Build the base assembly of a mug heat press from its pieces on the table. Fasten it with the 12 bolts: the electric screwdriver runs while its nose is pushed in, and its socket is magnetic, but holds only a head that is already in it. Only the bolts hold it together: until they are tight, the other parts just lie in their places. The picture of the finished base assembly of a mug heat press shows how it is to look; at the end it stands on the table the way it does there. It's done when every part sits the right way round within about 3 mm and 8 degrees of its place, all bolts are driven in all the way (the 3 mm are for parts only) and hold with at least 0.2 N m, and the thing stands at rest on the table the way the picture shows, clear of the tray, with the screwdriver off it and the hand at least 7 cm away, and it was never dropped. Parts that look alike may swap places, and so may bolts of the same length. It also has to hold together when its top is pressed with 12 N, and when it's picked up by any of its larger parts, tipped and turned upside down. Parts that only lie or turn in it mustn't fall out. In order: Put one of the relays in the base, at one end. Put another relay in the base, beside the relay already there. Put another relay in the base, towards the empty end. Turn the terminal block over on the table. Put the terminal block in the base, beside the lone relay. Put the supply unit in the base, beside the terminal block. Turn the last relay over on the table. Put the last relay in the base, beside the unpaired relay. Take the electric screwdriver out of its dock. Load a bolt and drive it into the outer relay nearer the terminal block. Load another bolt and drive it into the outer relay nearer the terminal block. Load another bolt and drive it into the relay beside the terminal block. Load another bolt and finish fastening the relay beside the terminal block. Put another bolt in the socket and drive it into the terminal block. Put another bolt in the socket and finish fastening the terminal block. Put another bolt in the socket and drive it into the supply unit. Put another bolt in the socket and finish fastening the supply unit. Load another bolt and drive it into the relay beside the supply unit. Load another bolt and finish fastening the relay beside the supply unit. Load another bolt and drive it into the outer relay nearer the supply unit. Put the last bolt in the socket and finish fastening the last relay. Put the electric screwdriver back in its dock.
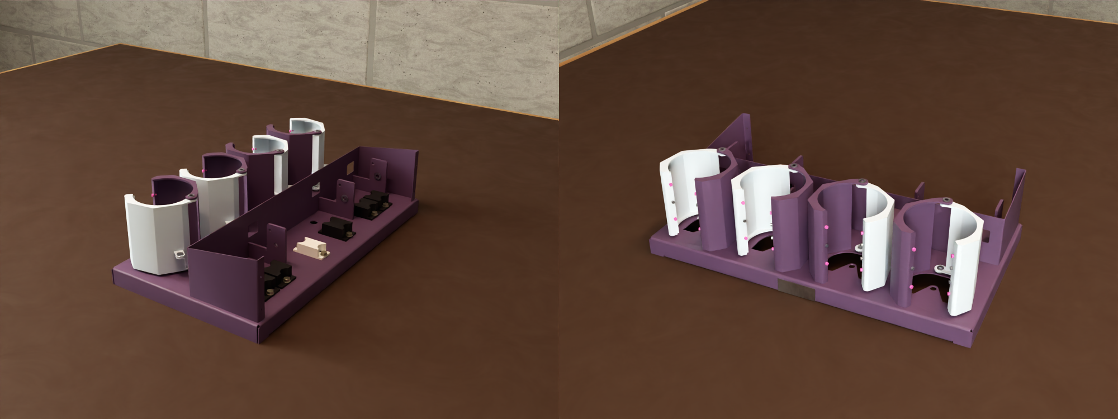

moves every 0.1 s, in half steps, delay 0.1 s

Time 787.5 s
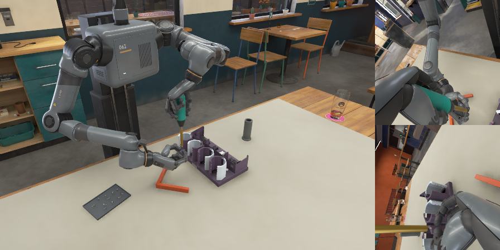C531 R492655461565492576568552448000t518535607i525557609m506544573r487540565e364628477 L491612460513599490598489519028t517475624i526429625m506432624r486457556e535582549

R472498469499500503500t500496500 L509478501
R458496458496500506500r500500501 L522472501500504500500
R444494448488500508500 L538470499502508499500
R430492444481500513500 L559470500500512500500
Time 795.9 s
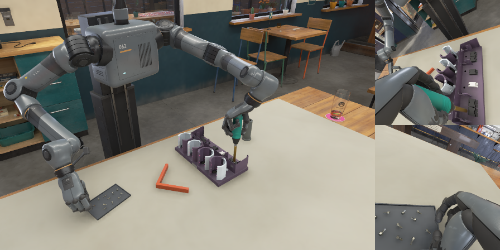C531 R408676408522597515534507406005t517531608i525562609m506544575r487540567e330600487 L546634461509599486597488480028t517475624i526429625m506432624r486457556e530579539

Lt503473491i499515496
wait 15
Lm499509497
Li499516495m499509497
Lt504473491
Li499515496
Li499515496m499509497
Lt503473491i499515496m499509497
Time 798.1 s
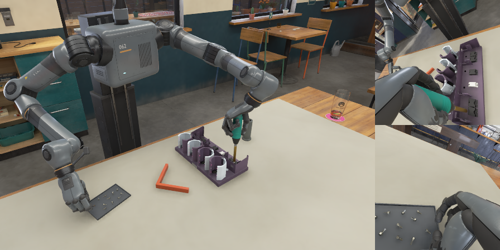C531 R408676408522597515534507406005t517531608i525562609m506544575r487540567e330600487 L546634461509599486597488480028t517475624i526429624m506432624r486457556e530579539

Li499516496m499509497
Li499516496m499509497
Li499515496m499509497
Lm499509497
Lm499509497
Li499516496m499509497
Li499516496m499509497
Li499516496m499509497
Li499516496m499509497
Li499516496m499509497
Li499516496m499509497
Li499516496m499509497
Li499516496m499509497
Li499516496m499509497
Li499516496m499509497
Li499516495m499509497
Li499516495m499509497
Li499516496m499509497
Li499515496m499509497
Li499515496m499509497
Li499516496m499509497
Li499516496m499509497
Li499516496m499509497
Li499516496m499509497
Li499516496m499509497
Li499516496m499509497
Li499516496m499509497
Li499516496m499509497
Li499516496m499509497
Li499516496m499509497
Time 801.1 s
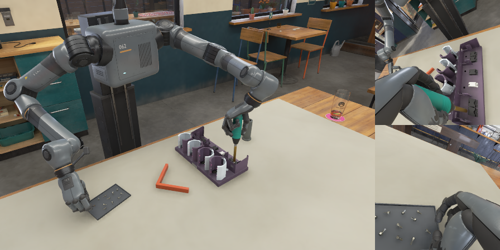C531 R408676408522597515534507406005t517531608i525562609m506544575r487540567e330600487 L546634461509599486597488480028t517475624i526430624m506432624r486457556e530579539

Li499516495m499509497
Li499516495m499509497
Li499515496m499509497
Li499515496m499509497
Li499515496m499509497
Li499515496m499509497
Li499515496m499509497
Li499515496m499509497
Li499515496m499509497
Li499515496m499509497
Li499515496m499509497
Li499515496m499509497
Li499515496m499509497
Li499515496m499509497
Li499515496m499509497
Li499515496m499509497
R501500502 Li499515496m499509497
R504506505 L500500500i499515496m499509497
R508512506 L501504502i499515496m499509497
R509518507 L499508504i500515496m499509497
R506522506 L499510504i500515496m499509497
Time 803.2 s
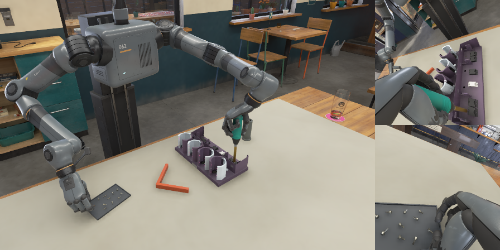C531 R409677409522597515534507406005t517531608i525562609m506544575r487540567e331601487 L546635461509599486597488480028t517475624i526429625m506432624r486457556e530580539

R504518505 L499508503i500515496m499509497
R501512502 L498506501i500515496m499509497
R498508501 L498504501i500515496m499509497
Li500515496m499509497
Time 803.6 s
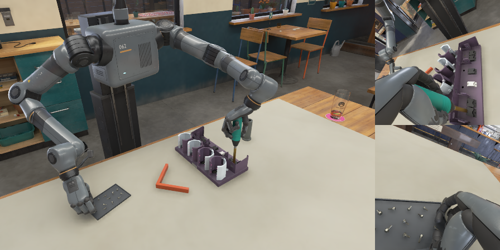C531 R410681410521597515534507406005t517531608i525562609m506544575r487540567e332604488 L546637461509599486597488480028t517475624i526429625m506432624r486457556e529581539

L502500499i500515496m499509497
Rt500505500i500497500 Li500515496m499509497
R500504500t500506500i500496500 L501498502i500515496m499509497
Ri500496500 L499496504i500515496m499509497
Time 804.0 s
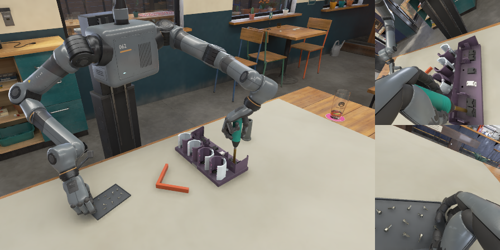C531 R410681410522597514534506406004t518532607i525561609m506544575r487540567e332604488 L546638461509599486597488480028t517475624i526429625m506432624r486457556e529581538

Ri500496501 L496498501i500515496m499509497
Ri500496501 L497498497i500515496m499509497
Rt500502501i500496501 L501498496i500515496m499509497
Rt500502500i500495500 L504498499i500515496m499509497
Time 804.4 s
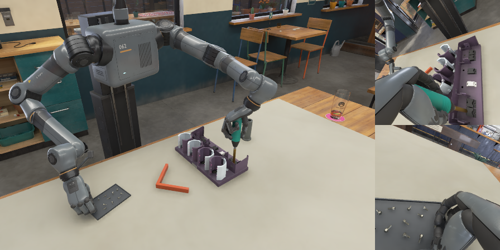C531 R410681410522597514534506406000t518537607i525556609m506544575r487540567e333604488 L546638461509599486597488480028t517475624i526429625m506432624r486457556e529581539

Rt500503500 L501498504i500515496m499509497
Ri500497500 L498496505i500515496m499509497
Rt499498501i500499500 L496496499i500515496m499509497
Rt500501499i500498498m500500499r500500499 L496498495i500515496m499509497
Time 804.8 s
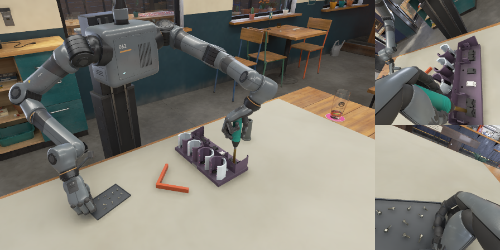C531 R410681410522597514534506406000t518539607i524552609m506544575r487540567e333604488 L546638461509599486597488480028t517475624i526429625m506431624r486457556e530581539

Rm500500497r500500497 L501498496i500515496m499509497
Ri500497499 L504498501i500515496m499509497
Rm500500497r500500497 L501496504i500515496m499509497
R496502501m500500497r500500497 L498498505i500515496m499510497
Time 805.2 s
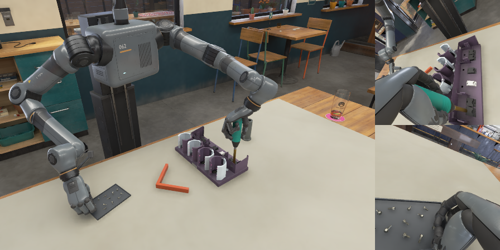C531 R410682410522597514534506406000t518539606i524551608m506544572r487540564e333604488 L546639461509599486597488480028t517475624i526429625m506431624r486457556e529581538

R496500501i500498499m500500497 L498500501i500515496m499510497
R496498501m500500497r500501498 L499502498i500515496m499509497
R498494501 Li500515496m499510497
R500490500r500501499 Li500515496m499510497
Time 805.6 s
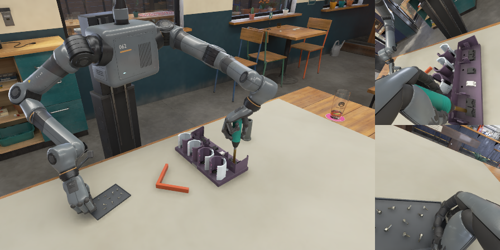C531 R410681410521597515534507406000t517539607i524551609m506544568r487541561e332604488 L546639461509599486597488480028t517475624i526429625m506431624r486457556e529582539

R501486502r500501499 Li500515496m499510497
R501484502 Li500515496m499510497
R500486500 Li500515496
R500490500 Li500515496
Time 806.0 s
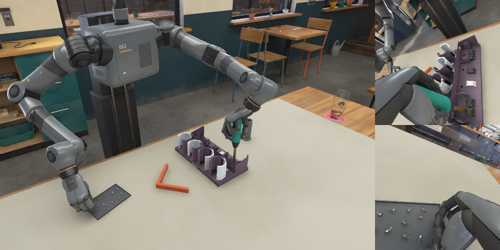C531 R410678410522597514534506406000t517539607i524551609m506544568r487542560e331602488 L546639461509599486597488480028t517475624i526429625m506432624r486457556e529581539

R500494500 Li500515496
Li500515496
Rt501502500 Li500515496
Li500515496
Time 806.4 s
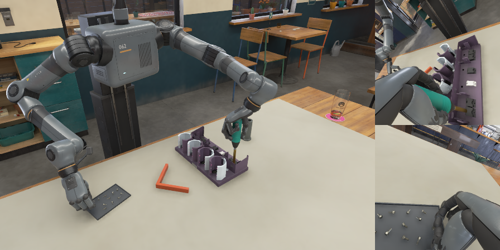C531 R410678410522597515534507406000t517539607i524551609m506544568r487542560e331602488 L546639461509599486597488480028t517475624i526429625m506432624r486457556e529581539

Li500515496
Li500515496
Li500515496m499510496
Li500515496m499510496
Li500515496
Li500515496m499509497
Li500515496m499509497
Li500515496m499509497
Li500515496m499510497
Li500515496m499510497
Li500515496
Li500515496m499510496
Li500515496m499510496
Li500515496
Li500515496m499509497
Li500515496m499509497
Li500515496m499510497
Li500515496m499510497
Li500515496
Rt501502499 Li500515496m499510496
Li500515496m499510496
Li500515496m499510496
Li500515496m499510497
Li500515496m499510497
Li500515496m499510497
Li500515496m499510496
Li500515496m499510496
Li500515496m499510496
Li500515496m499510497
R501496502 Li500515496m499510497
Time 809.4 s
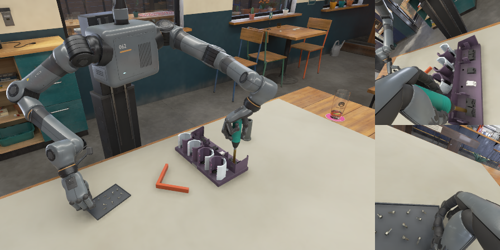C531 R410678410522597515534507406000t518539607i524551609m506544568r487542560e331602488 L546639461509599486597488480028t517475624i526429625m506432624r486457556e529581539

R504490505503500497500 L500498500i500515496m499510497
R511484507508500493500 L500500500i500515496m499510496
R521476512516500490500 L500504500i500515496m499510496
R534470518521498486500 L500506500i500515496m499510496
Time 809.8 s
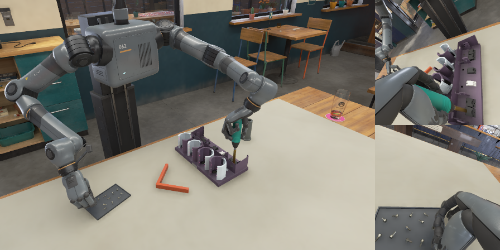C531 R412675411525595519534509407000t518539607i524551609m506544568r487542560e330600487 L546639461509599486597488480028t517475624i526429625m506432624r486457556e529581538

R544466523524498483500e494470464 L500510500i500515496m499510497
R552464526525500481500 L500512500i500515496m499509497
R559468528527500480500 L500512500i500515496m499509497
R561474530529498479500 L501512502i500515496m499510497
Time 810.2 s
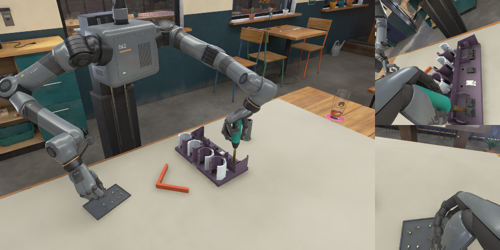C531 R422667417537586535537521409000t518539607i524551609m506544568r487542560e329595480 L546640461510599486597488480028t517475624i526429624m506432624r486457556e529582538

R564476531529498479500 Li500515496m499510497
R564480531527498480500 Li500515496m499510497
R564484531527498480500 L502510499i500515496m499510497
R562486531527500480500 Li500515496m499510497
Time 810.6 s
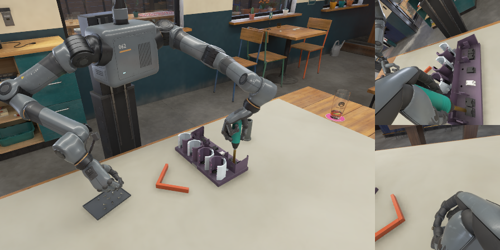C531 R436662425548570552542533416000t518539607i524551609m506544568r487542560e332596474 L546640461510599486597488480028t517475624i526429624m506432624r486457556e529582538

R562486533527500480500 Li500515496m499510497
R565486535527500480500 Li500515496m499510497
R565488535527498480500 Li500515496m499510497
R563490535527498480500 L500510500i500515496m499510497
